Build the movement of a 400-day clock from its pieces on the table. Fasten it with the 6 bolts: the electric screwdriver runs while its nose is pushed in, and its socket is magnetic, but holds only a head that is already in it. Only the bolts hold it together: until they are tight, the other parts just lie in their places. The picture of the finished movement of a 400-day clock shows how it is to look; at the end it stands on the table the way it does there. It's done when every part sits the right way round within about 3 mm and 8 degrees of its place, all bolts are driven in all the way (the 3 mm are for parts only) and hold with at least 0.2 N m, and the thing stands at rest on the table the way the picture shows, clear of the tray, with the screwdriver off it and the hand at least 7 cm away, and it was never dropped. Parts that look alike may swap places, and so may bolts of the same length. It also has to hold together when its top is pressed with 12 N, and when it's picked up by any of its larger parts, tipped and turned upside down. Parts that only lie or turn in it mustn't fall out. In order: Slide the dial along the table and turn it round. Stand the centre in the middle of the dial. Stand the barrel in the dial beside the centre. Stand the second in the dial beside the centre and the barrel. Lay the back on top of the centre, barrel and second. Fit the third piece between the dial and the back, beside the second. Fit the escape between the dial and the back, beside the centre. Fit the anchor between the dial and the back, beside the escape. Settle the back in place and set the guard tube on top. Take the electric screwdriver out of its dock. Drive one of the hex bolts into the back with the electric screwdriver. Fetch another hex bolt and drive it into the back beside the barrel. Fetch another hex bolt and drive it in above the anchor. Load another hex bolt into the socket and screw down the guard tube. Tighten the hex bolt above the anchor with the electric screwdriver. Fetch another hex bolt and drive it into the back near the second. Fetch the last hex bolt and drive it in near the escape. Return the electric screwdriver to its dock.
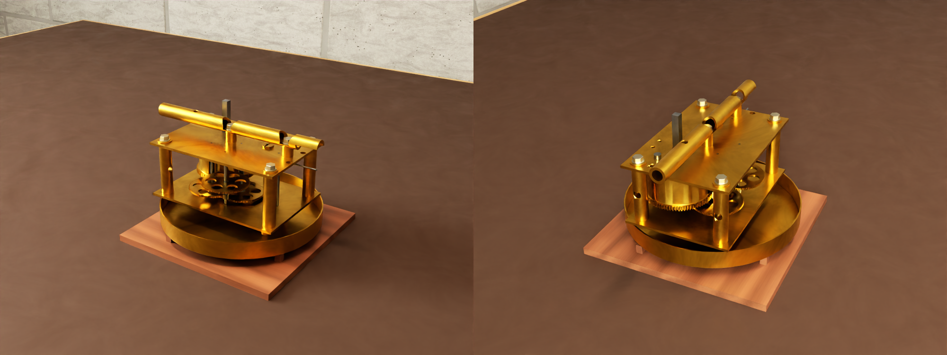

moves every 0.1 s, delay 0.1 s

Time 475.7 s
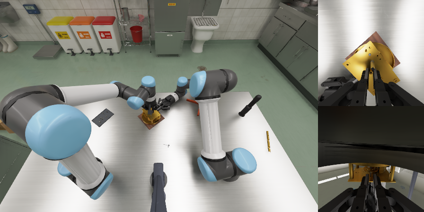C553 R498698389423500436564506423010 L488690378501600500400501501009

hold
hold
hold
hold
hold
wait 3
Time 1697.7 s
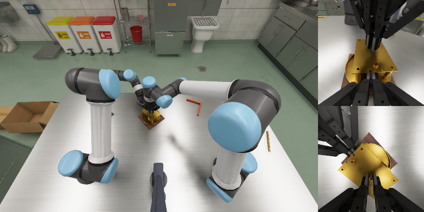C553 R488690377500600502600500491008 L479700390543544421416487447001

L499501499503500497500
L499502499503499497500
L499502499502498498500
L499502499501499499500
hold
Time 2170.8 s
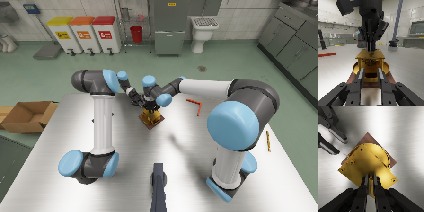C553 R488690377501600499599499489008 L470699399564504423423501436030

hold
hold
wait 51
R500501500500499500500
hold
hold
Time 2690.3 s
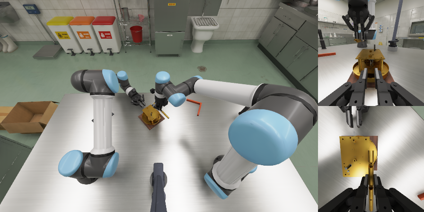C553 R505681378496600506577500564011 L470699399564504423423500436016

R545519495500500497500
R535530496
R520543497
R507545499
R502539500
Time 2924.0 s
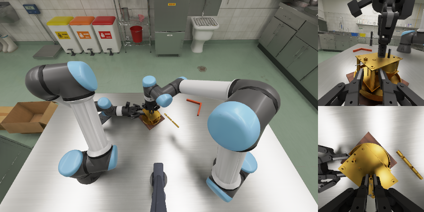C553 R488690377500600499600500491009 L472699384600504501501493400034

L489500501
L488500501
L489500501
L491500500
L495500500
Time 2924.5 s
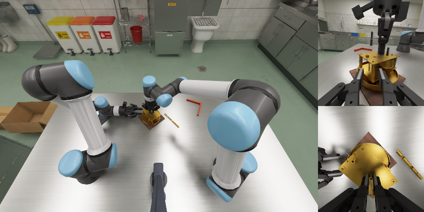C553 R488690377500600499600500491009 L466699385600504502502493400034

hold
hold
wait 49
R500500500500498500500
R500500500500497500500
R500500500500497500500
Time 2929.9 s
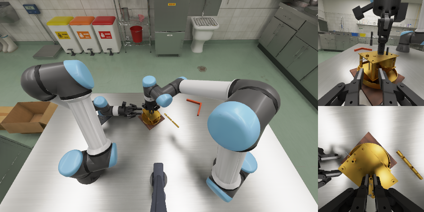C553 R488690377500600499600500492009 L466699385600504501502493400034

hold
R500500500500499500500
hold
hold
hold
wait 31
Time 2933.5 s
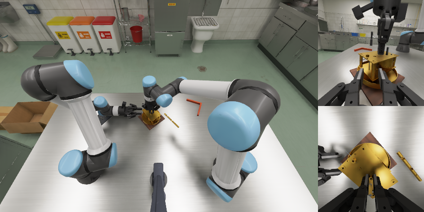C553 R488690377500600499600500495009 L466699385600504501502493400034

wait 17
R500500500500498500500
R500500499500497500500
hold
hold
hold
hold
hold
hold
hold
hold
hold
hold
hold
hold
hold
hold
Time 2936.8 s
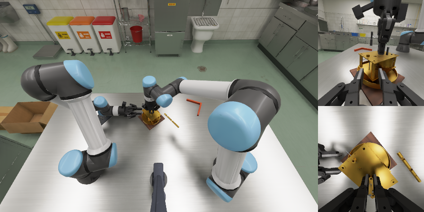C553 R488690377500600499600500497009 L466699385600504501502493400034

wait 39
R500500501
R500500501500499500500
hold
hold
hold
hold
hold
hold
hold
hold
hold
hold
hold
hold
hold
hold
hold
hold
hold
hold
hold
hold
hold
hold
hold
hold
hold
hold
hold
hold
hold
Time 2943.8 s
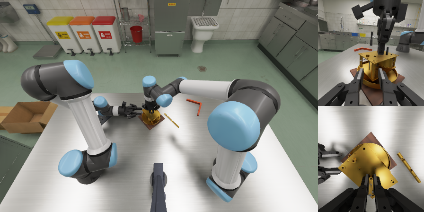C553 R488690377500600499600500498009 L466699385600504501502493400034

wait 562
R500500500500500500514
R500500500500500500509
hold
hold
hold
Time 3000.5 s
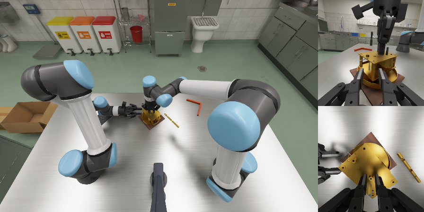C553 R488690377500600499600500498018 L466699385600504501502493400034

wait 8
R500498500
R500495500
R500491500
R500488500
R500486500
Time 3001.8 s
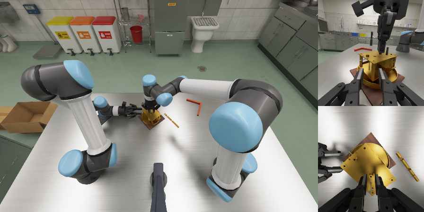C553 R488687377500600499600500498018 L466699385600504501502493400034

R500487500
R500491500
hold
hold
hold
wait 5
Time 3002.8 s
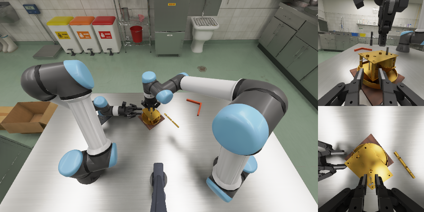C553 R488683377500600499600500498018 L466699385600504501502493400034

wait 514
L498500501501505500500
L495500502502511500500
L494499503504516501500
L494499503504517501500
L496499506503518500500
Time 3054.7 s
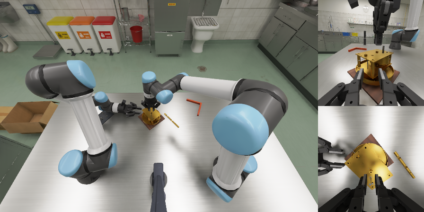C553 R488683377500600499600500498018 L464699386599505485485497401034

L498499509502518500500
L501499512501518500500
L503499514500518499500
L505500515500518499500
L507500514500518499500
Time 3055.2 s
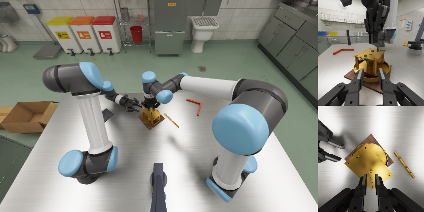C553 R488683377500600499600500498018 L464699392588506454454499411034

L510499512499518499500
L513499511499518499500
L515499509499517499500
L516500505499516498500
L515500499499511499500
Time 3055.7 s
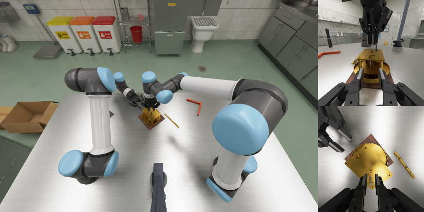C553 R488683377500600499600500498018 L470698398569505428428499431034

L513500493499505499500
L509499492
L506500493
L504500496
hold
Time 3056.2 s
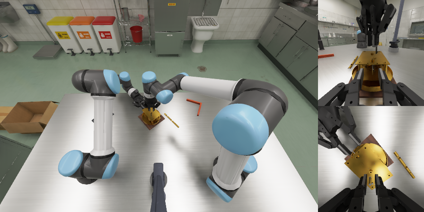C553 R488683377500600499600500498018 L475698395563504423423500436034

hold
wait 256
L498499502501500501500
L495499505502500502500
L491498509504500503500
L488497512505500504540
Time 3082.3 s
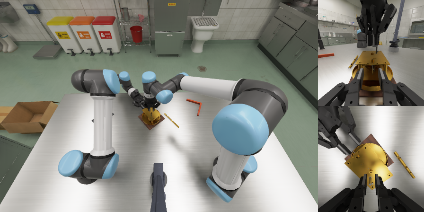C553 R488683377500600499600500498018 L474698395564506423423500436034

L489495511508500507540
L492495508511500509540
L494494505512500510522
L495495504512500510500
L497497503509500507500
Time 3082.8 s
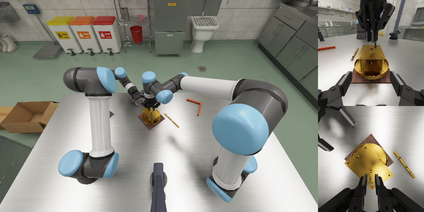C553 R488683377500600499600500498018 L469696400562526425423500436085

hold
hold
hold
hold
hold
hold
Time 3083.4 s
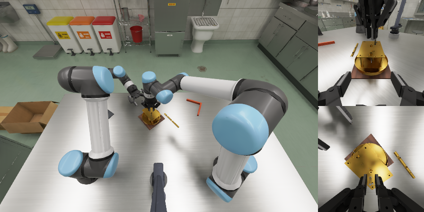C553 R488683377500600499600500498018 L469695401560535428423500436085

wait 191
R500502500500501499500
R500506500501505499500
R500510500502508499500
R500512500
R500512500
R500510500
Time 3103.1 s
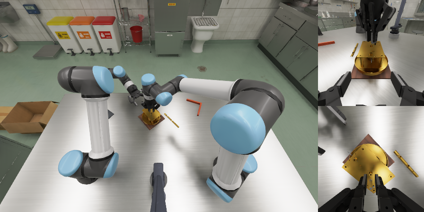C553 R488686377502600501600499490018 L469695401560535428423500436085

R500507500
R500505500
R500503500
hold
hold
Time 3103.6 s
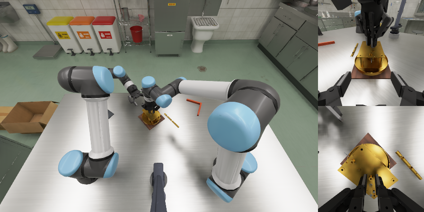C553 R488690377502600501600499490018 L469695401560535428423500436085

hold
hold
hold
hold
hold
R500500500500500500482
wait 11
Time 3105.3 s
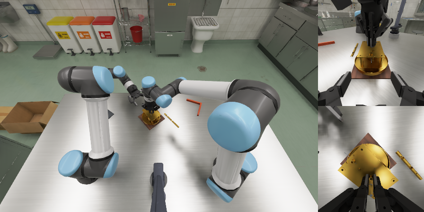C553 R488690377501600501600499490008 L469695401560535428423500436085

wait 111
R500500499500499500500
R500500499500498500500
hold
hold
hold
hold
hold
hold
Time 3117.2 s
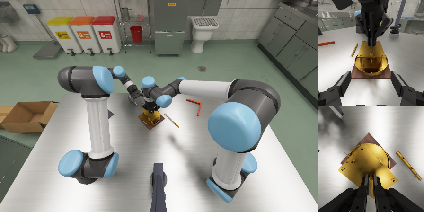C553 R488690377501600501600499492008 L469695401560535428423500436085

hold
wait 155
R500500500500500500514
R500500500500500500509
hold
hold
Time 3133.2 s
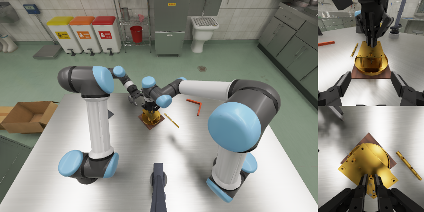C553 R488690377501600501600499492018 L469695401560535428423500436085

hold
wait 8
R500497500
R500492500
R499487500
R499485500
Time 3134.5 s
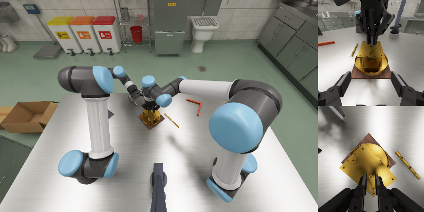C553 R488688377501600501600499492018 L469695401560535428423500436085

R500485500
R501487499
R500491500
hold
hold
